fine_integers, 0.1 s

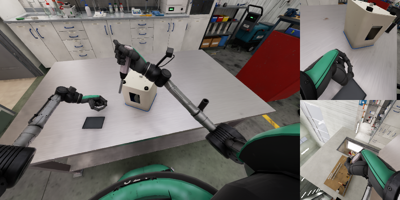R 496 34 415, -21 88 42, 98 17 13, 0, tips 36 65 102, 20 37 70, 5 35 70, -9 30 68, -21 28 67. L 519 174 50, -55 -47 -69, -76 63 18, 0, tips 18 -40 105, 20 -53 107, 7 -45 63, -10 -43 56, -22 -42 51. Base. Camera 115 -18 574, 62 -15 -77, -22 -98 2
49621,3441,41479,-6949,-10205,-13012,0,3616,6526,10202,2001,3652,7013,541,3474,7025,-877,2961,6770,-2078,2808,6669,51942,17394,5019,10781,-20809,2324,0,1802,-4040,10523,1956,-5325,10705,684,-4546,6280,-1012,-4311,5625,-2210,-4213,5092,0,0,0

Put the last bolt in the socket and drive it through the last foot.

49547,3953,41332,-6974,-10246,-13001,0,3410,7223,9774,2171,4250,5311,462,4274,5624,-1008,4052,5064,-2294,4008,4673,51012,17483,5508,10784,-19704,2722,15,1822,-4276,10405,2008,-4957,10487,686,-4549,6271,-1022,-4303,5649,-2172,-4199,5133,6,-1,0
